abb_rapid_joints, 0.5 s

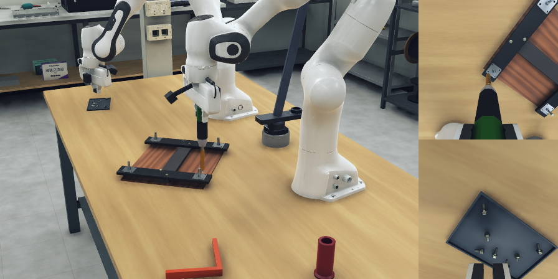R joints -47 30 8 123 -8 28 -54, 505 -709 61, 0 0 -100, -36 93 0, 9. L joints 26 -29 -1 164 -1 45 26, 370 216 235, 2 0 -100, 0 -100 0, 30. Camera 909 1615 789, -34 -86 -39, -93 38 -1
T_ROB_R: MoveAbsJ [-46.5,29.7,8.0,122.7,-7.7,28.5,-53.6], vmax, fine, tool0;
T_ROB_R: g_MoveTo 9.4;
T_ROB_L: MoveAbsJ [25.6,-29.1,-0.6,163.5,-1.0,44.5,25.8], vmax, fine, tool0;
T_ROB_L: g_MoveTo 29.6;

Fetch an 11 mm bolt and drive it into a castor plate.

T_ROB_R: MoveAbsJ [-45.6,33.3,7.0,122.0,-8.7,25.2,-52.7], vmax, fine, tool0;
T_ROB_R: g_MoveTo 9.7;
T_ROB_L: MoveAbsJ [25.6,-29.3,-0.6,163.4,-1.0,44.8,25.7], vmax, fine, tool0;
T_ROB_L: g_MoveTo 0.2;
